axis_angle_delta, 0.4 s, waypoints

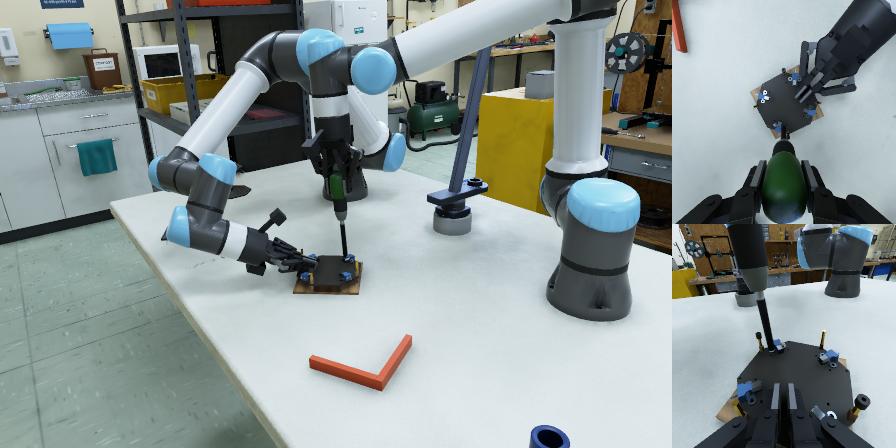R 453 -2 804, -85 28 -45, 33 94 -4, 6. L 358 -1 965, -2 5 -100, 38 -92 -6, 36. Camera 917 860 1295, -50 -78 -38, -83 55 -5

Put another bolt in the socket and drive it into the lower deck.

right position: -0.2 0.0 -0.8; rotation: -0.71 -0.59 -0.39 0.8; gripper: 0.8
left position: 0.0 0.1 -0.4; rotation: -0.86 0.51 0.03 0.1; gripper: 2.6
